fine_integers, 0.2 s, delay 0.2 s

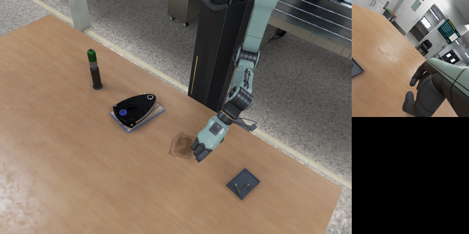R 383 -434 66, -7 -24 -97, 35 -92 20, 7, tips 22 38 129, 24 75 131, 8 52 89, -14 49 79. Base. Camera 795 -870 998, -52 37 -77, 50 86 7
38283,-43376,6572,28686,4992,-1641,673,2208,3771,12867,2399,7516,13077,835,5193,8915,-1358,4850,7927,0,0,0

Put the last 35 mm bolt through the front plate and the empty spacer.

46352,-39893,4985,30240,2778,1073,636,2214,3765,12860,2399,7522,13072,835,5194,8926,-1360,4850,7937,3,0,1
